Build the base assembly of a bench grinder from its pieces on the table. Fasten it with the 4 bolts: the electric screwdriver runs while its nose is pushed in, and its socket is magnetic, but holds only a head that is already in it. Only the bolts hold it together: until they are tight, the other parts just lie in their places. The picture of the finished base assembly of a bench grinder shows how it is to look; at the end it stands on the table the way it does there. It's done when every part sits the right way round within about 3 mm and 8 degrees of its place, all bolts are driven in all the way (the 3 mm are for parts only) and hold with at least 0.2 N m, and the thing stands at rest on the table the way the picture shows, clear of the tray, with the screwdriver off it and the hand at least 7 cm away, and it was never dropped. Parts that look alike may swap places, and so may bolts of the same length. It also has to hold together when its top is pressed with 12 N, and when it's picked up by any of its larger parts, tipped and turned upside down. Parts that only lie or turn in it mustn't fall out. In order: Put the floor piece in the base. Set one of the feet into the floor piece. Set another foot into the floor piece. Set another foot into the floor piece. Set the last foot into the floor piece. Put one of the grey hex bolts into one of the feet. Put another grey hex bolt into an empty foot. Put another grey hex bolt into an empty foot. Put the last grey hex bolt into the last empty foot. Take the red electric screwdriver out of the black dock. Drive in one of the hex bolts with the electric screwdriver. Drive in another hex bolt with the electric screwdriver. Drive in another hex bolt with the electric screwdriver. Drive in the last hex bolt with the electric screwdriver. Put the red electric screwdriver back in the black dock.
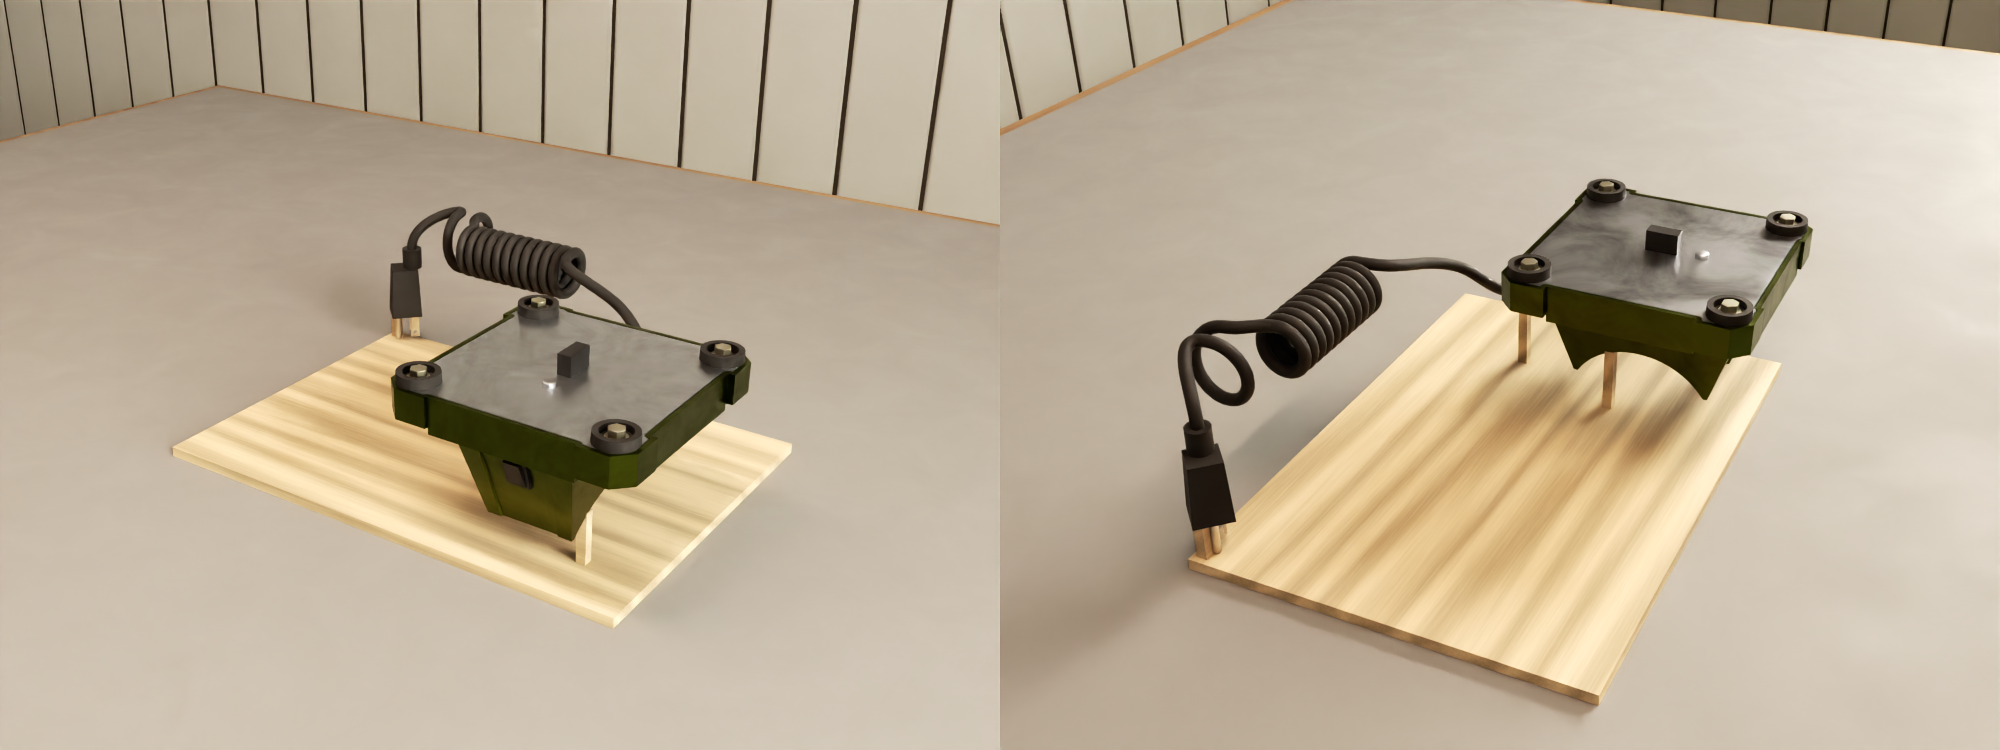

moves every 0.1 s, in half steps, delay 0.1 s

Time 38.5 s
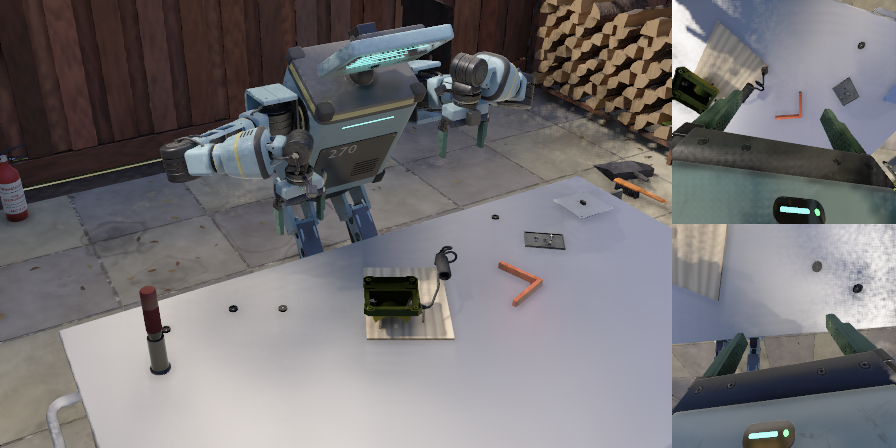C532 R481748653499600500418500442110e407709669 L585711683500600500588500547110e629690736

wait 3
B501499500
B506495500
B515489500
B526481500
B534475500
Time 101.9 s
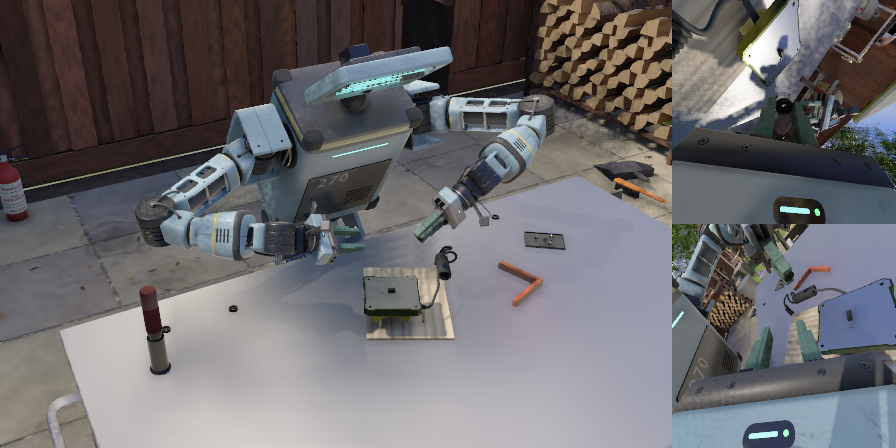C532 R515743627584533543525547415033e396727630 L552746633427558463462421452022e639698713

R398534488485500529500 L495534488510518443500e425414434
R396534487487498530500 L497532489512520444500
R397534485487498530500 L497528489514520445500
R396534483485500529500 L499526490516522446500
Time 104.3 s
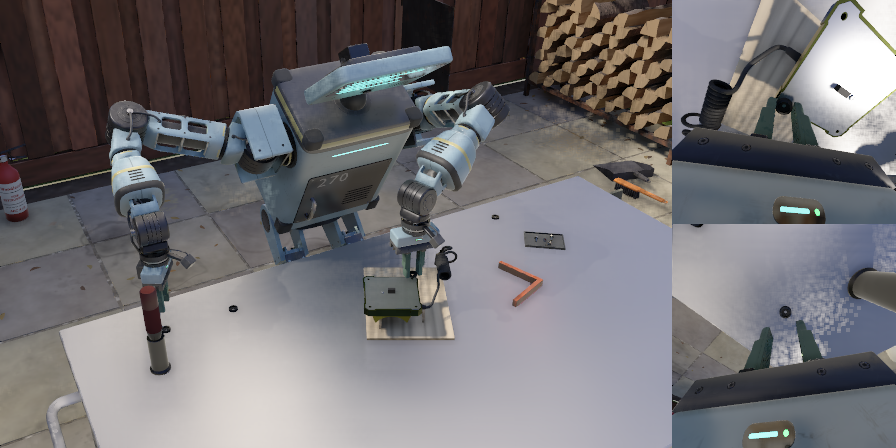C532 R398777610500600500496500400033e374687674 L550768627500600500405500469022e596678679

hold
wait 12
L500504500
L498510499502500501500
L498512499
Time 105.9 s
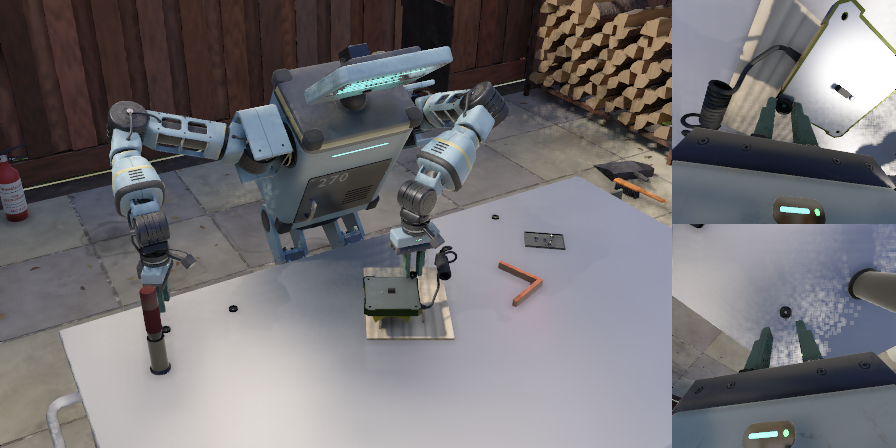C532 R398777610500600500496500400033e374687674 L550768627500600500405500469022e596678679

L498510499
L500508500
hold
hold
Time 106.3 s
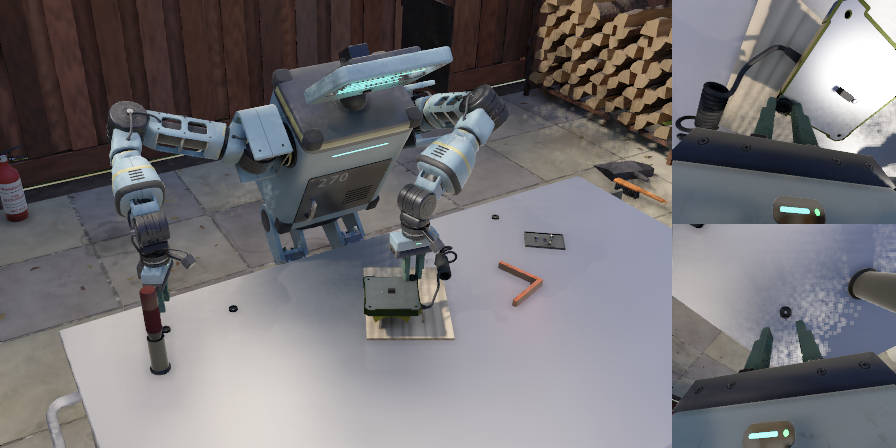C532 R398777610500600500496500400033e374687674 L550771627500600501405500469022e595680678

L500500500500500500514
L500500500500500500510
hold
hold
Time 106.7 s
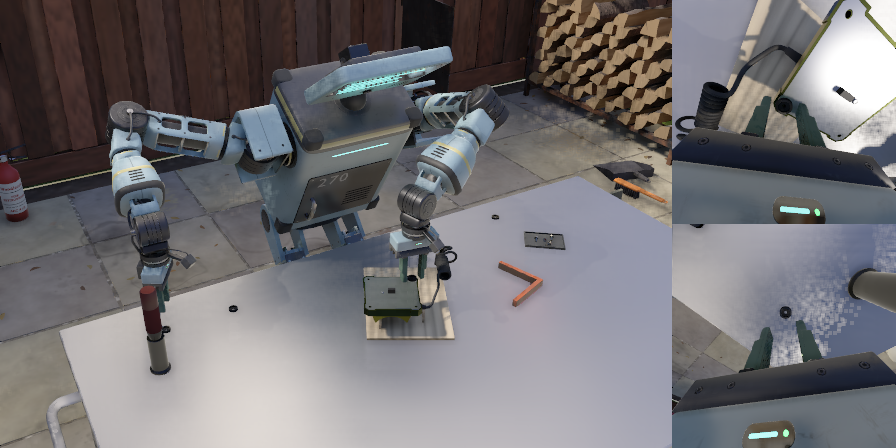C532 R398777610500600500496500400033e374687674 L550771627500600501405500469032e595680678

hold
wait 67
R500508500 L503492502
R498526499 L509474508
R498542496 L522458518500500500503
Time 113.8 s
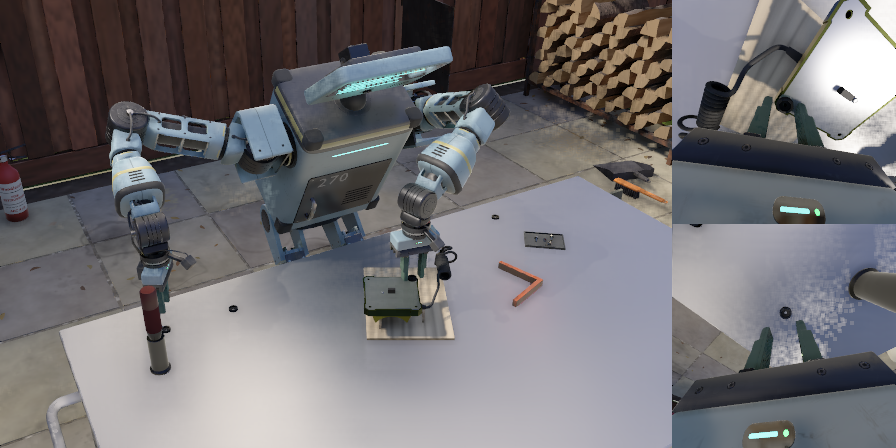C532 R398778610500600500496500400033e374688674 L550769627500600501405500469032e596680678

R498548496 L541450536e552474542
R501546498 L560454552500500500495
R501536498 L570462563e588492564
R500526500 L574470567
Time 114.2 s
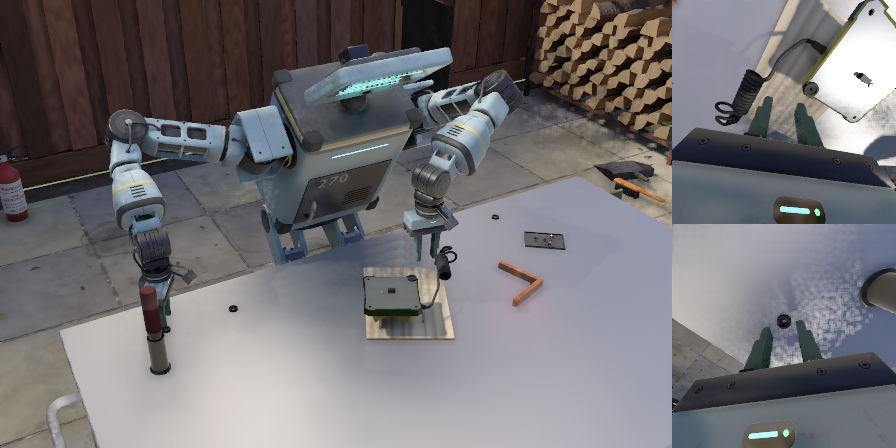C532 R398788609500600500496500400033e374691670 L560759636500600500405500469029e605674687

R500514500 L578480568e589516574
L578486568
L577490567e575524582
L575492566500500500497e570532586
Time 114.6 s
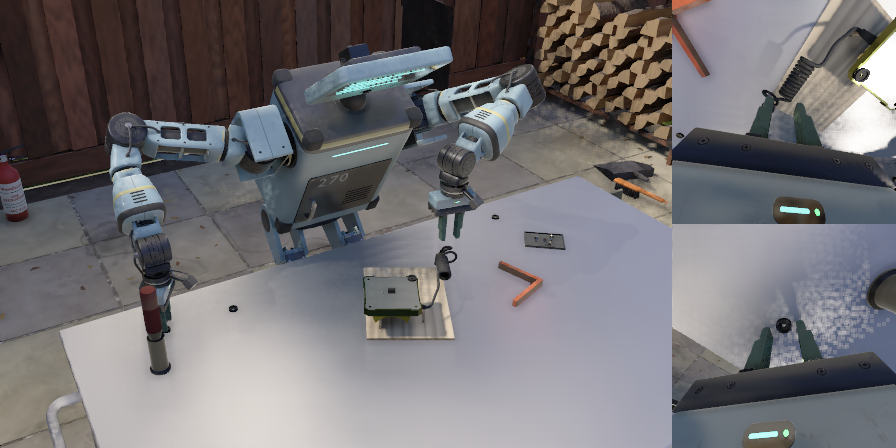C532 R398791609500600500496500400033e374692668 L577755651499600500405499469029e624676703

L576498568501500498507
L577498569e555534596
L578496568e553552599
L580498569502500501497
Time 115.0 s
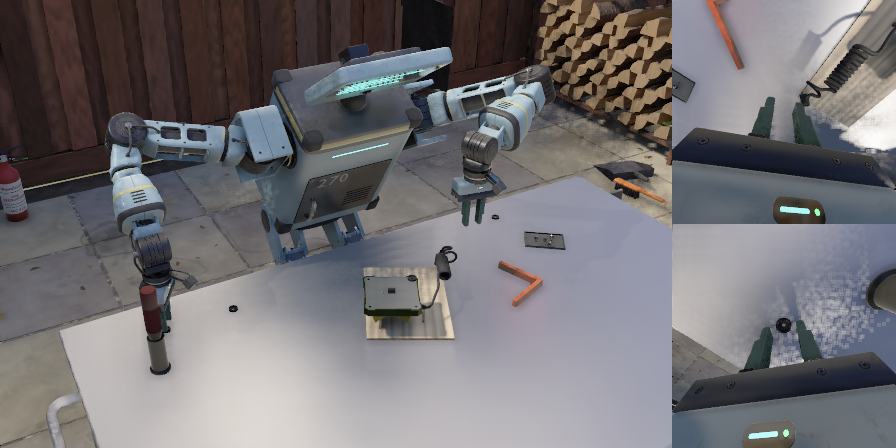C532 R397791609500600500496500400033e375692668 L594754666500600500405500469026e638683724

L581502567502500501507
L578506568
L578510568501500498500e513558603
L578514568
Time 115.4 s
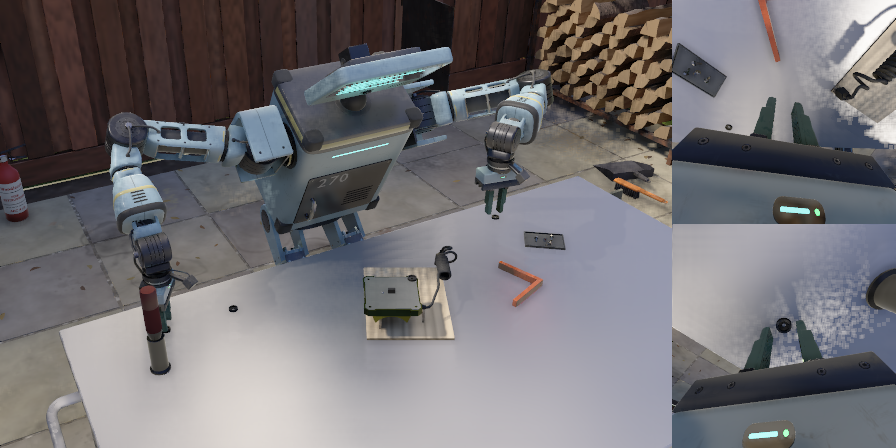C532 R397791609500600500496500400033e375692668 L611754681499600500405499469023e646694748

L578518568
L578520565501500498497
L578530565501500498507e481542587
L575538566
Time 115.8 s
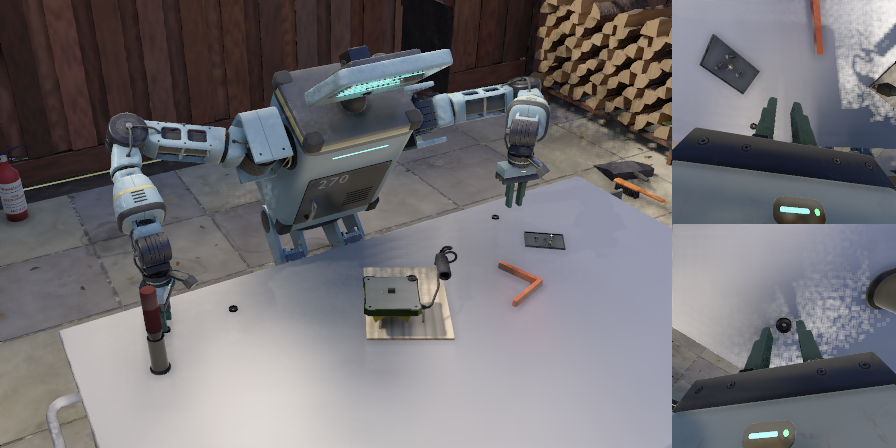C532 R398791609500600500496500400033e375693669 L628759696499600500405499469020e645707769

L569542560500500500500
L566548558
L558550551
L546546544501500498503
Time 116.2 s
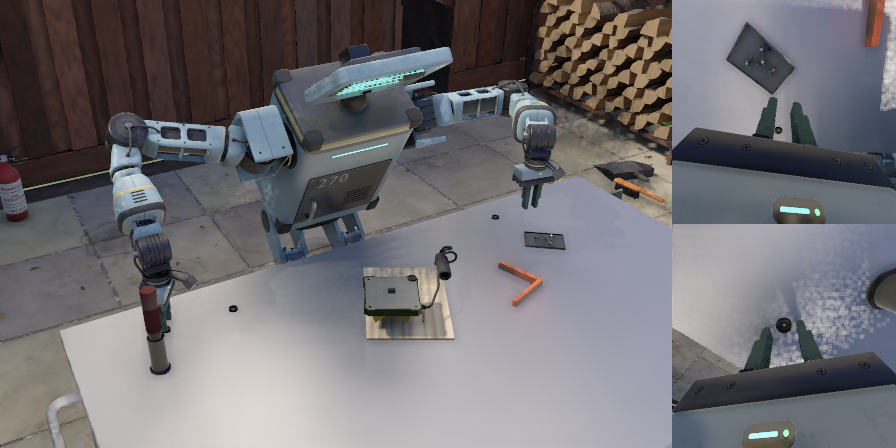C532 R398791609500600500496500400033e375692668 L643769710499600500405499469020e639715785

L533536531
L520524517500500500495
L509512508
hold
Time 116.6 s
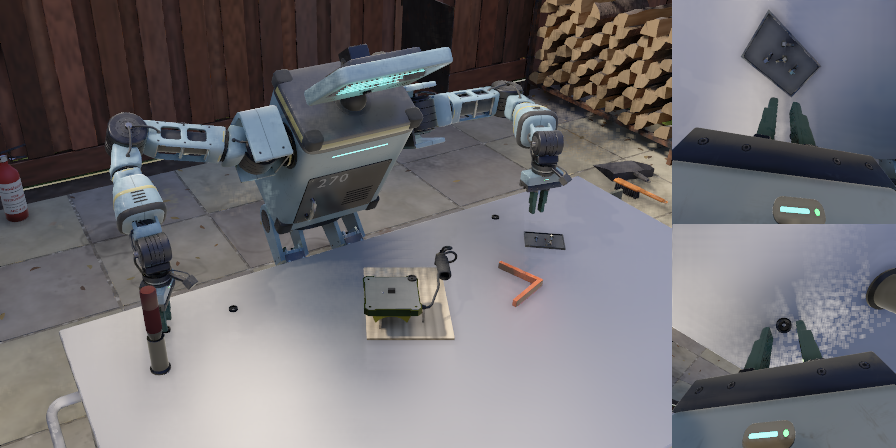C532 R398791609500600500496500400033e375692668 L650776716499600500405499469018e636718791

hold
hold
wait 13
R500504500
R500512500
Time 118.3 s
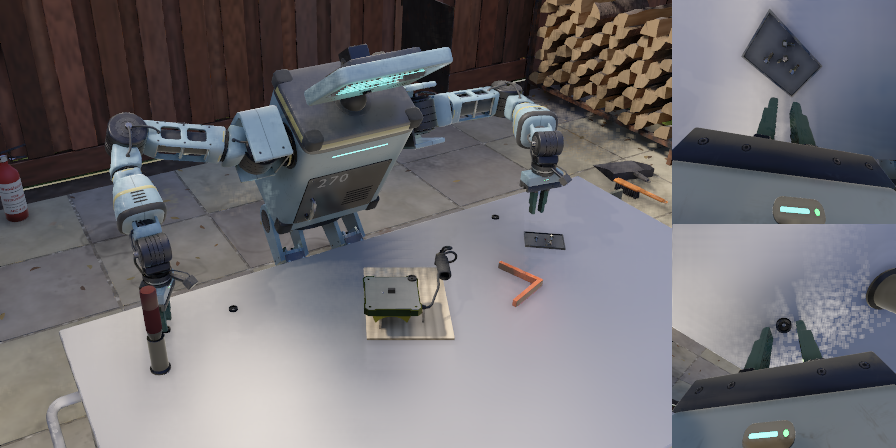C532 R398791609500600500496500400033e375692668 L650776716499600500405499469018e636718791

R499518502
R500516500
R500510500
R498506499
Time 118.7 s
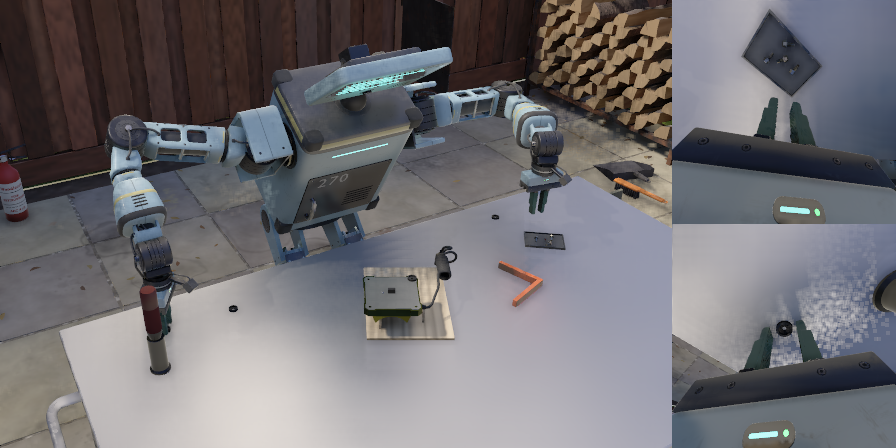C532 R398794609500600500496500400033e375693667 L650776716499600500405499469018e636718791

R498504499
hold
hold
R500500500500500500466
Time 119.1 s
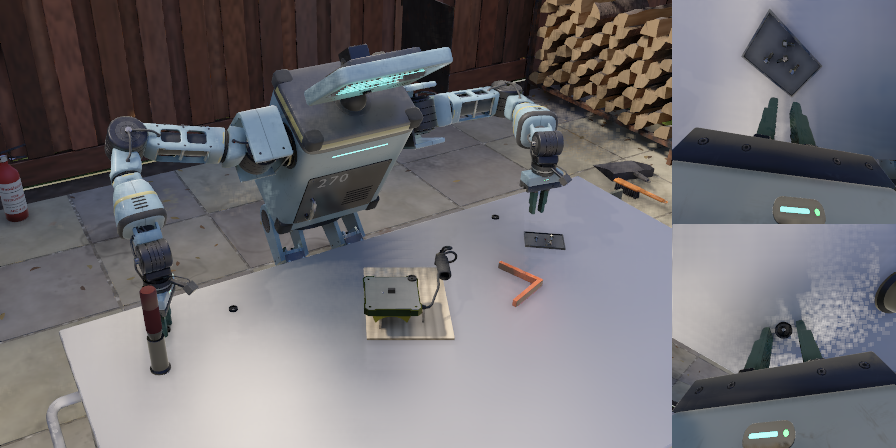C532 R397795609500600500496500400033e375694666 L650776716499600500405499469018e636718791

hold
hold
hold
hold
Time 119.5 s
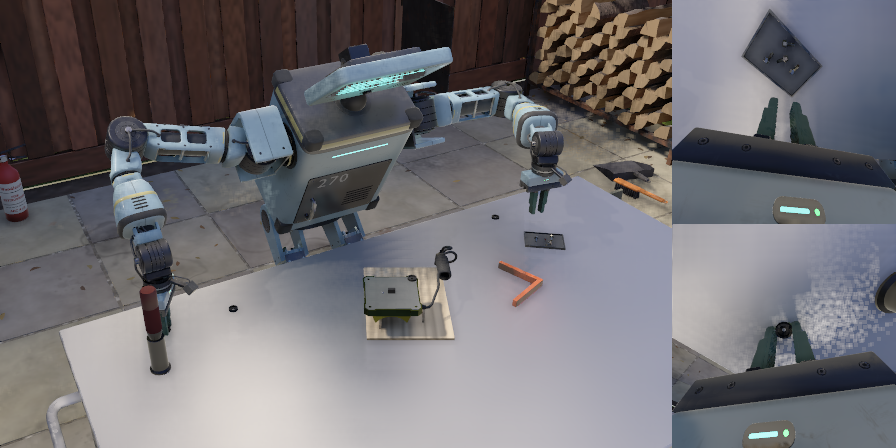C532 R397795609500600500496500400022e375694666 L650776716499600500405499469018e636718791

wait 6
R503494502
R512480503
R530466504500498500500
R560464508500492500500
R584468511500486500500
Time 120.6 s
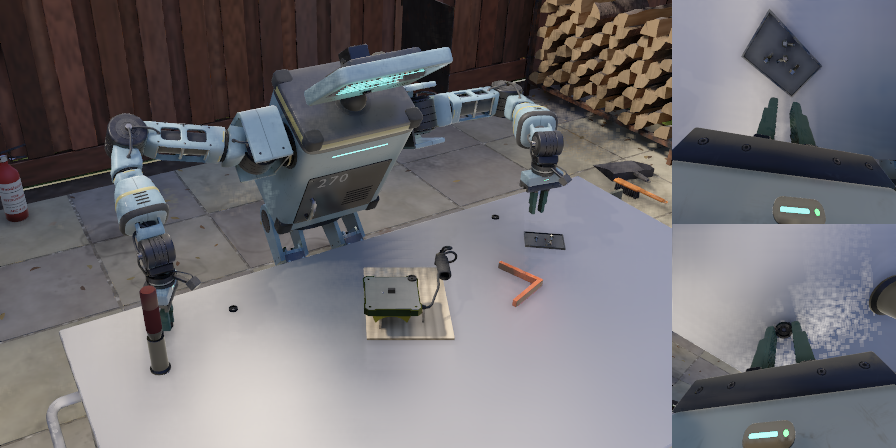C532 R401791610500600500496500400022e375692668 L650776716499600500405499469018e636718791

R595472512500482500500
R595476512500484500500
R597478513501484498500e503534467
R600480513503484499500
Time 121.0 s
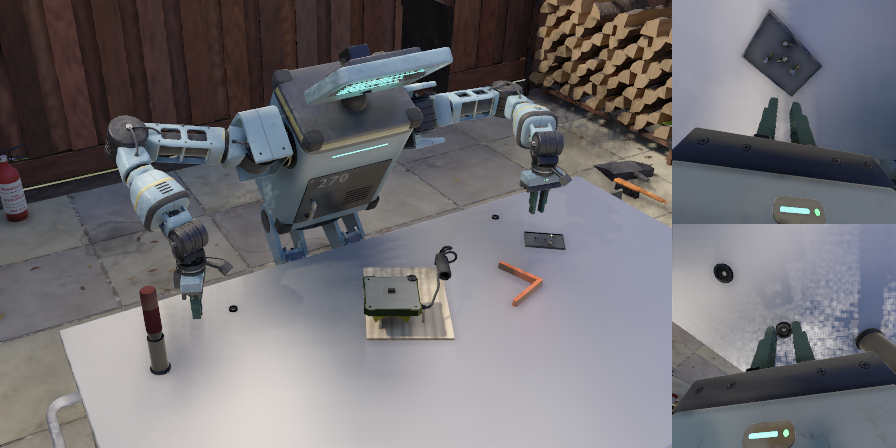C532 R420784612499600500508500400022e375694664 L650776716499600500405499469018e636718791

R600480513500484500500
R597480513500484500500
R598478512500484500500
R600476513500484500500
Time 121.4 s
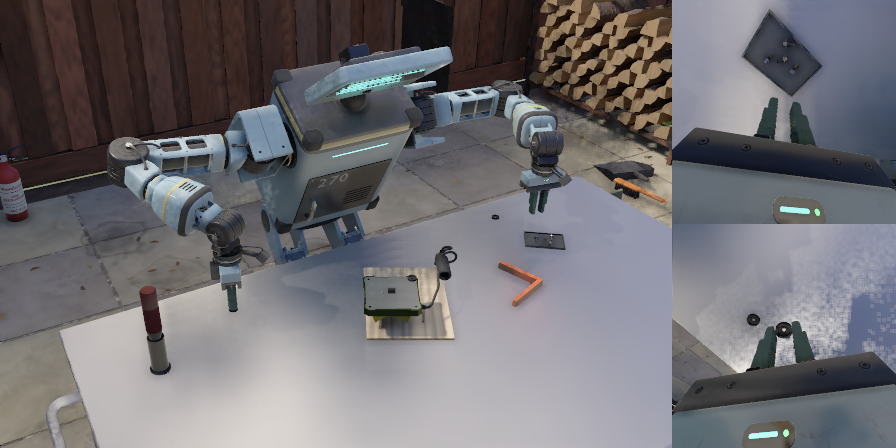C532 R444779616499600500522500402022e379708650 L650776716499600500405499469018e636718791

R600478513500484500500
R598480512501484498500
R598482512501484498500e575570421
R598482512500484500500
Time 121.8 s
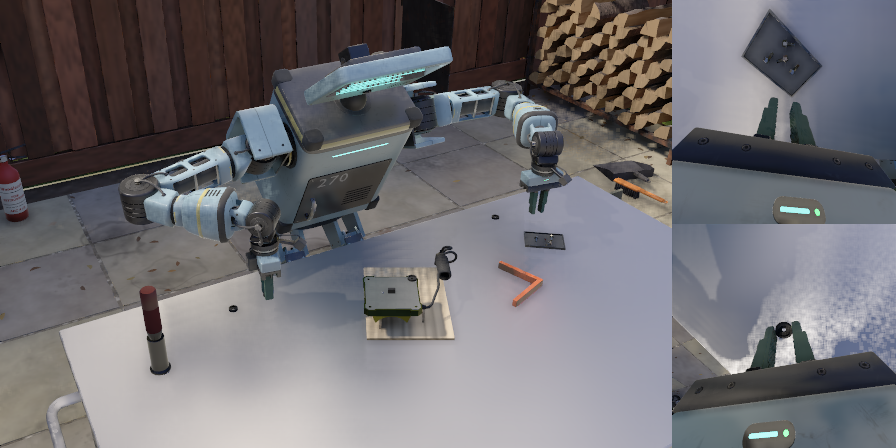C532 R463775618500600500532500405022e388721637 L650776716499600501405499469018e636718791

R597480513500484500500
R598480514500486500500e604538434
R600480513500486500500e607508438
R600480513500484500500e602478442
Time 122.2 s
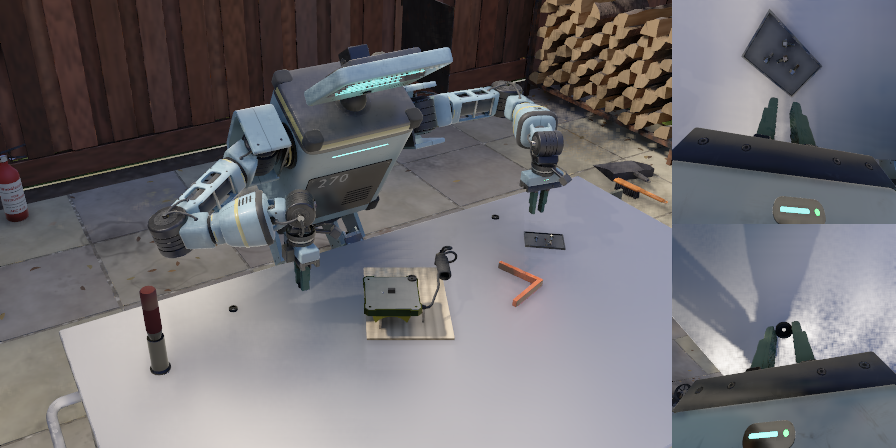C532 R485770621500600500543500410022e410733621 L650776716499600500405499469018e636718791

R600478515501484498500e602466449
R596478515501484498500e599460459
R591484515500482500500e595468470
R582490514500484500500
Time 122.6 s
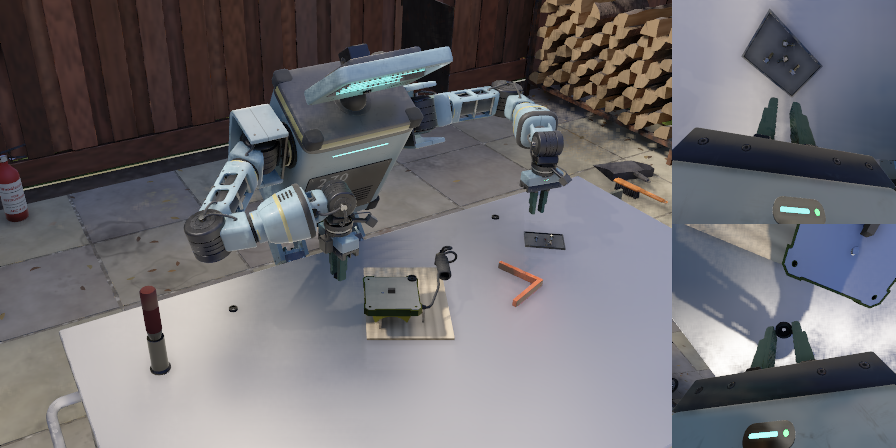C532 R506766624499600500553501415022e433727610 L650776716499600501405499469018e636718791

R568498510499488497500
R547506507
R526512504500498500500
R511516502
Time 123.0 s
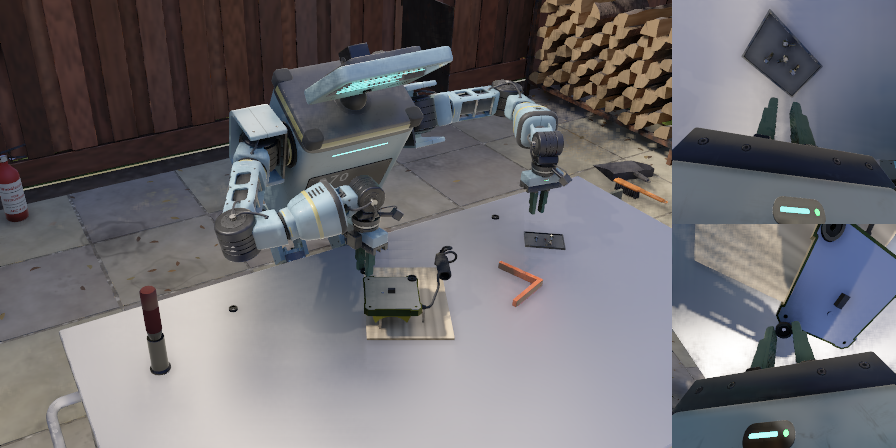C532 R521765627500600500561500421022e448725607 L650776716499600501405499469018e636718791

R502514501
R499508502
R500504500
R500502500
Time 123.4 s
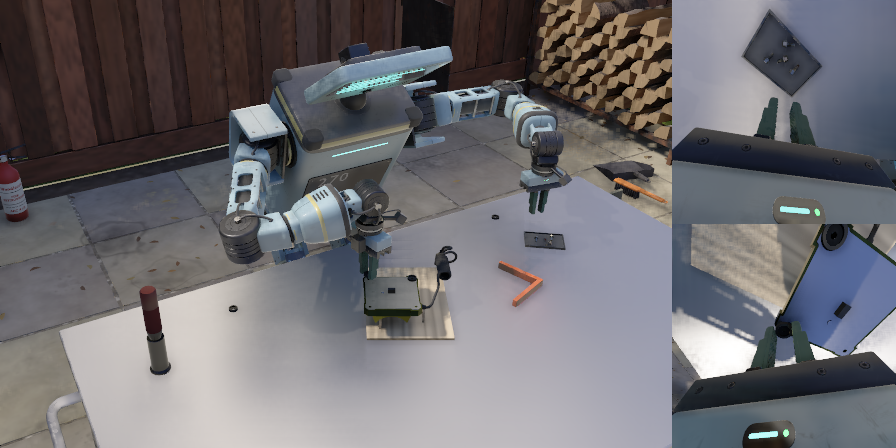C532 R523768627499600500561501421022e450727608 L650776716499600500405499469018e636718791

hold
hold
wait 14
R500504500
R500510500499500497500
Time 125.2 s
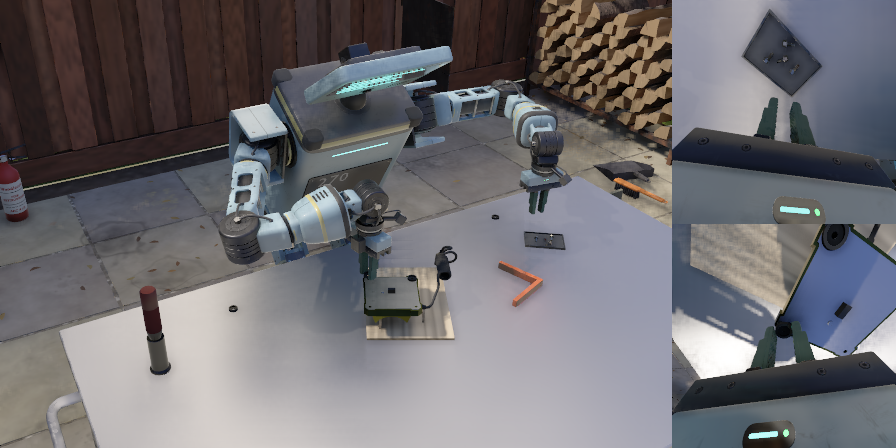C532 R523768627499600500561501421022e450727608 L650776716499600500405499469018e636718791

R501512498
R501510498
R500506500
R502504501
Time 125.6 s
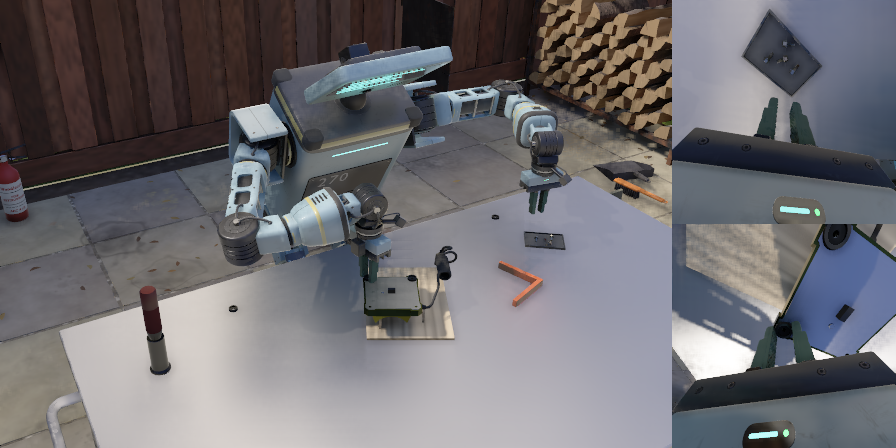C532 R523771627500600500561500421022e449728608 L650776716499600500405499469018e636718791

hold
R500502500
R500502500500500500515
R500502500500500500510
hold
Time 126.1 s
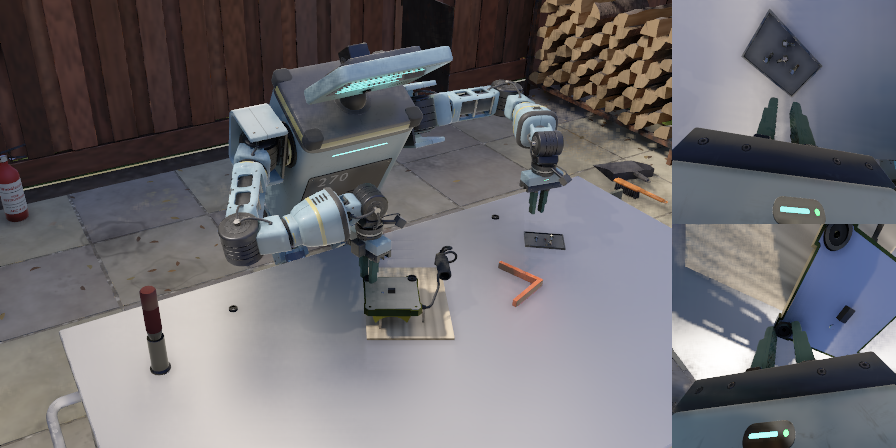C532 R523771627500600500561500421027e449729608 L650776716499600500405499469018e636718791

hold
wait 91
R500498500
R490484497
R479468492500502500500
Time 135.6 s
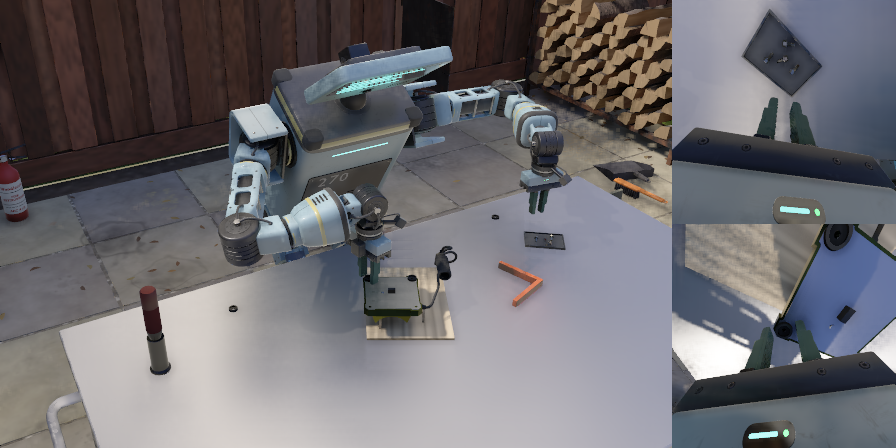C532 R523771627500600500561500421032e449729608 L650776716499600500405499469018e636718791

R453466481500508500500
R430474470500516500500
R409484465502520501500e403480514
R401488467502520501500
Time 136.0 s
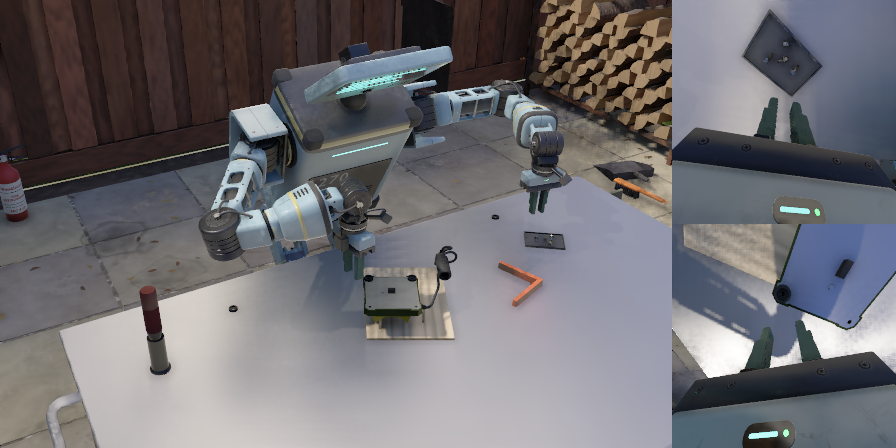C532 R511764622501600500554499416032e439725608 L650776716499600500405499469018e636718791

R396492471500520500500
R397496474500518500500
R396504483501518503500
R399512493501520503500
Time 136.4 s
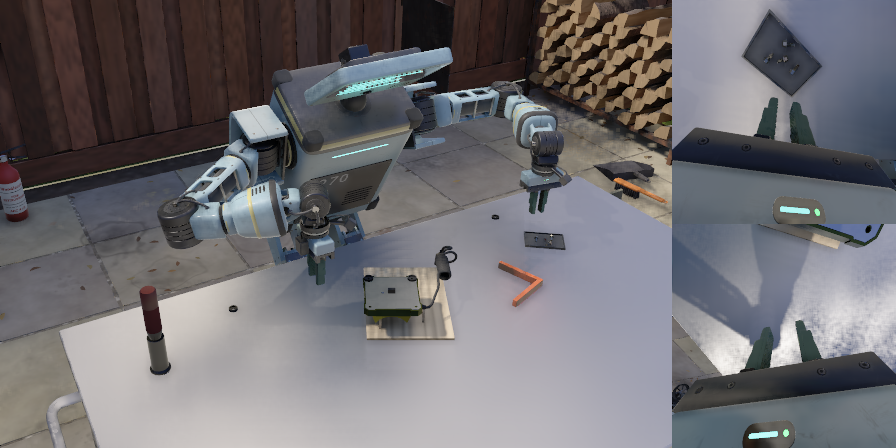C532 R488763616501600500541500409032e414722616 L650776716499600500405499469018e636718791

R402520504500520500500
R405528515500520500504
R410536523500520500500
R414544528499520502497
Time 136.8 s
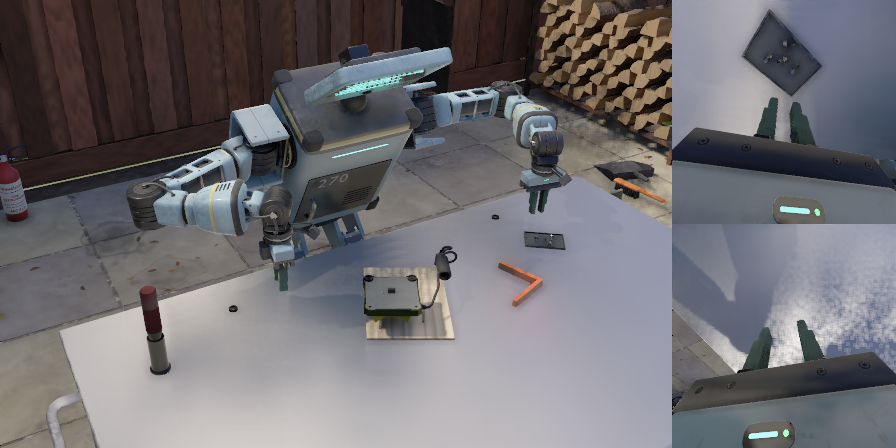C532 R464769618501600500525500403036e389717636 L650776716499600500405499469018e636718791

R415546533501518503500
R417544534502518501500
R424544534500520500500
R433544530500520500500
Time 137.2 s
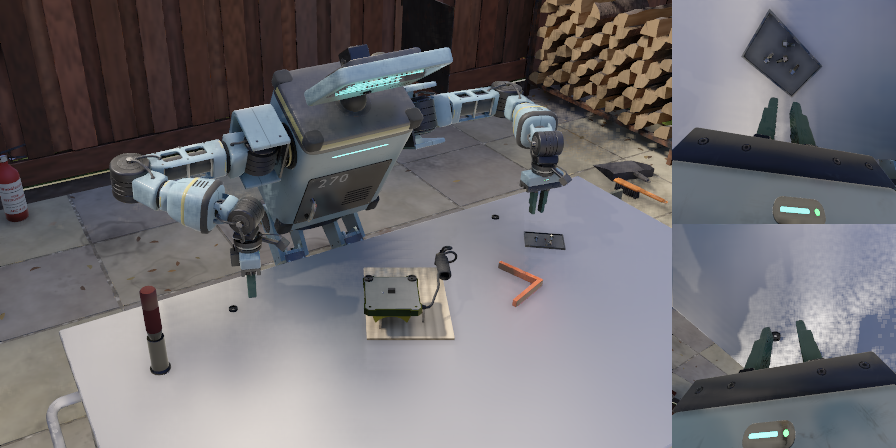C532 R446779625500600500511500401033e377708655 L650776716499600500405499469018e636718791

R448542525500512500500
R461538519500506500500e488486535
R477536512
R489534503
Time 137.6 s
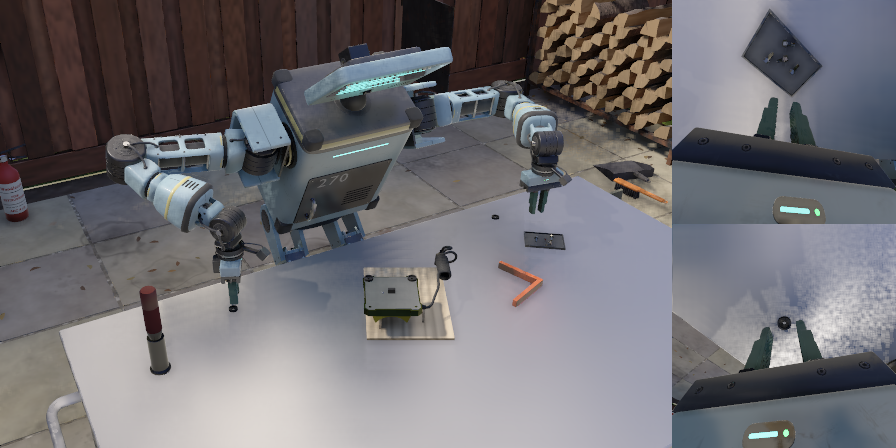C532 R438787629500600500504500400033e374704662 L650776716499600500405499469018e636718791

R496522502
R500506500
hold
hold
hold
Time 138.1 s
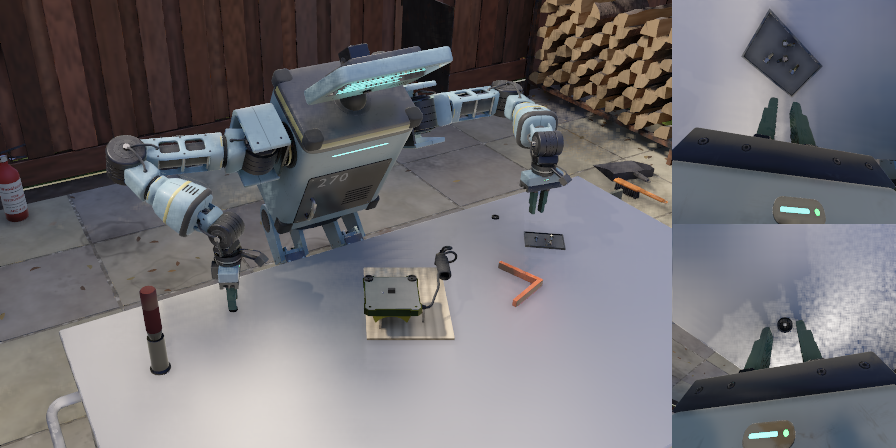C532 R437791629500600500504500400033e374705662 L650776716499600500405499469018e636718791

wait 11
R500504500
R498512499
R498518499
R498516499
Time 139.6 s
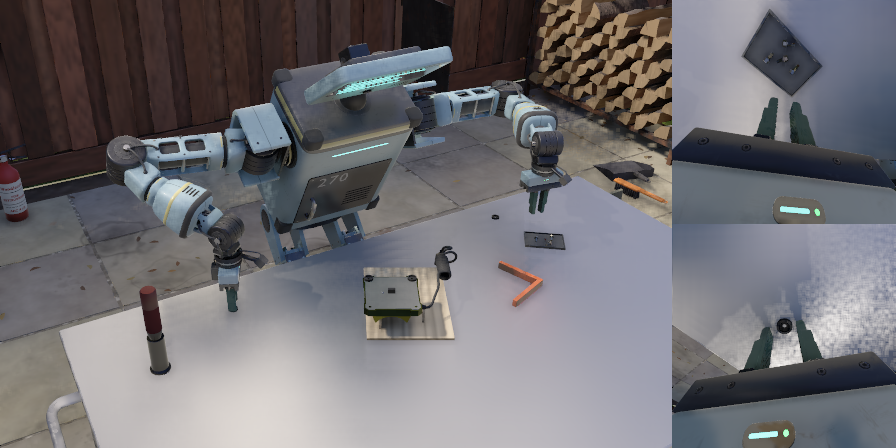C532 R437792629500600500504500400033e374705661 L650776716499600500405499469018e636718791

R500510500
R500506500
R500506500
hold
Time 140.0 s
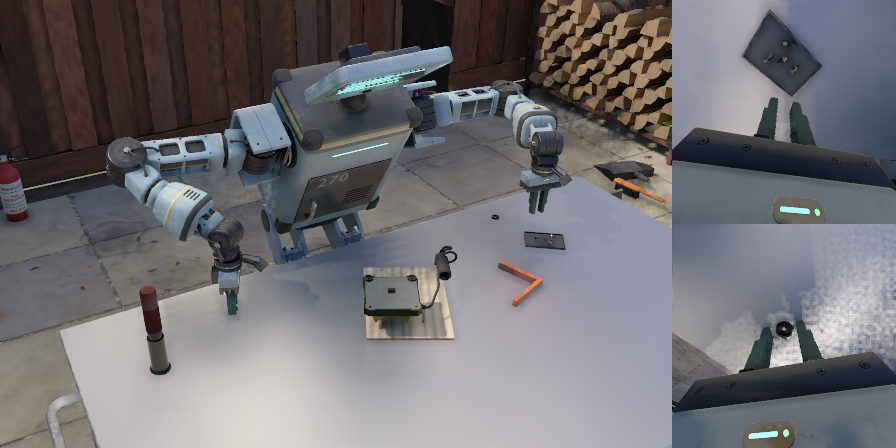C532 R437795629500600500504500400033e375705660 L650776716499600500405499469018e636718791

R501502498
R501502498500500500466
R500500500
hold
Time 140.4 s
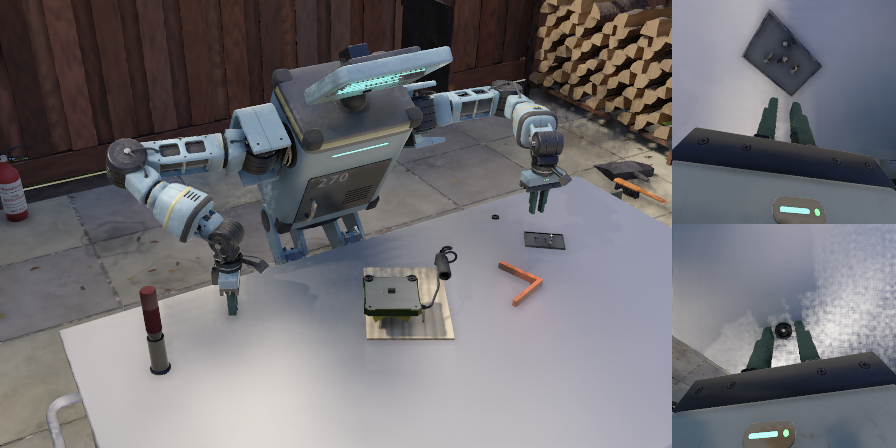C532 R437795629500600500504500400023e375706660 L650776716499600500405499469018e636718791

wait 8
R501498498
R508484498
R518468492500502500500
R544460484500510500500
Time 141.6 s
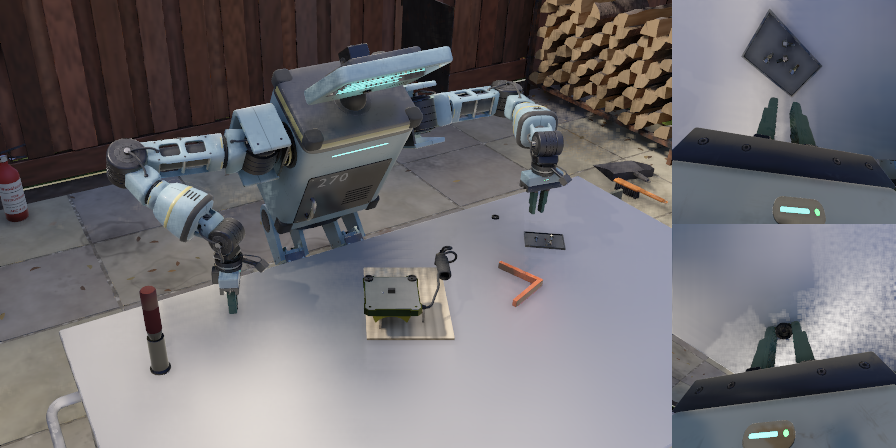C532 R437794629500600500504500400022e375706660 L650776716499600500405499469018e636718791

R571458475500518500500
R587464468500522500500
R590472465500522500500
R589472467500520500500
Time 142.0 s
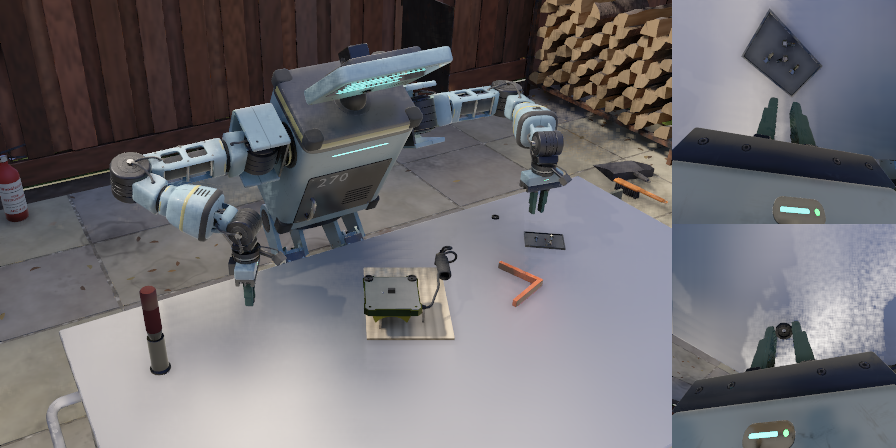C532 R454784623500600500490500400022e383715643 L650776716499600500405499469018e636718791

R589470467500520500500
R589470467500522500500e575530421
R588470466500522500500 Le499506502
R588470466500522500500
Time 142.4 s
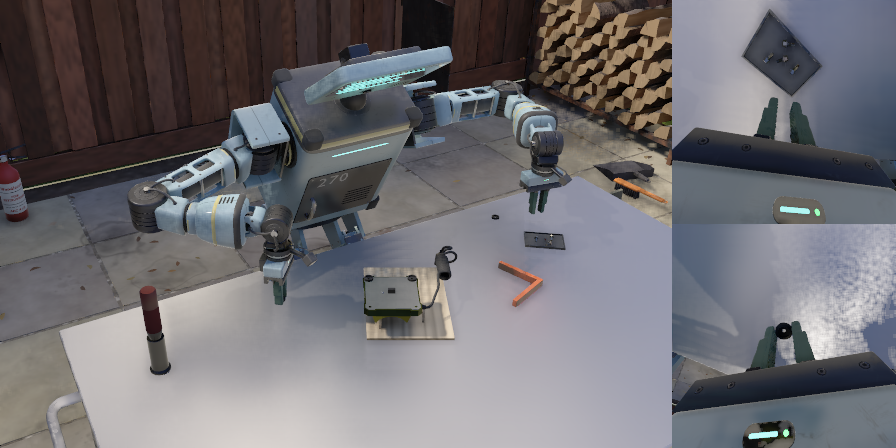C532 R473777616500600500474500403022e400723626 L650776716499600500405499469018e636718791

R588474466500520500500e584510441
R588472466498520499500
R587472468498522499500
R590472470500522500500
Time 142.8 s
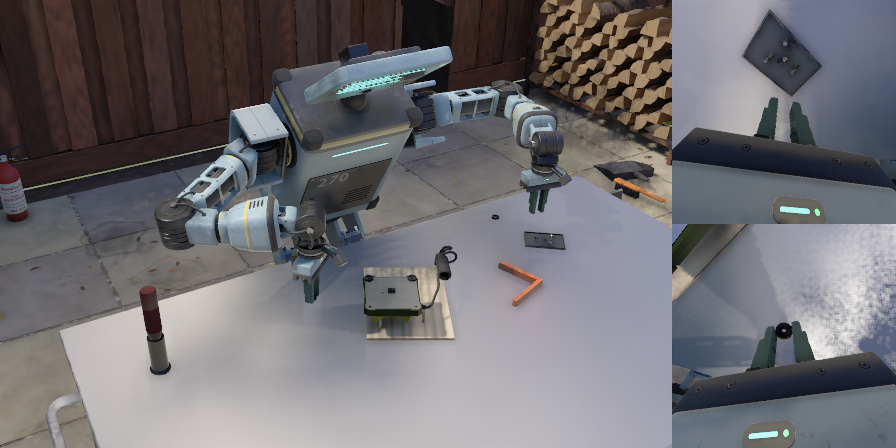C532 R490772609499600500461500408022e414724617 L650776716499600500405499469018e636718791

R593474469500520500500
R590478470498522499500
R581484474498522499500
R564492478498516499500
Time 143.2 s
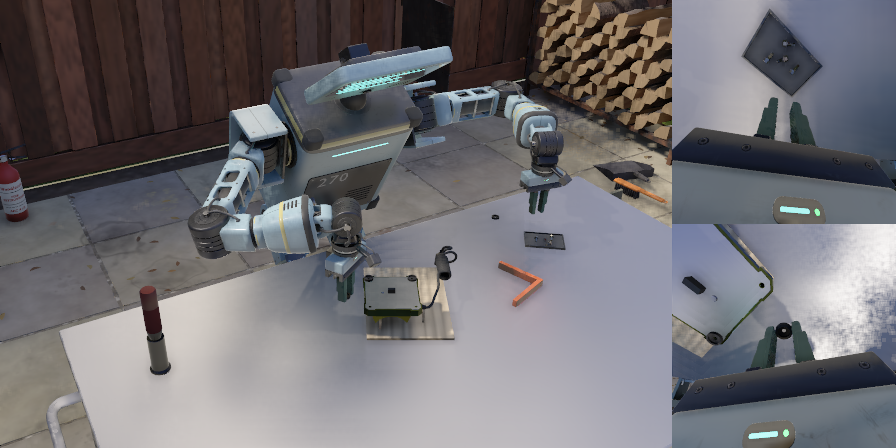C532 R510766603499600501446500416022e435724609 L650776716499600501405499469018e636718791

R551500481498510499500
R530510488
R513514494
R504514498
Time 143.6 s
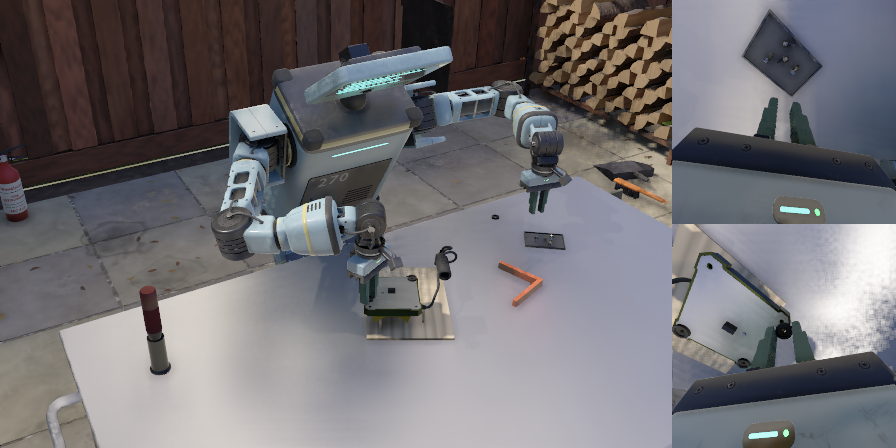C532 R522766599499600500439500421022e446725607 L650776716499600500405499469018e636718791

R500510500
R499506502
R499504502
hold
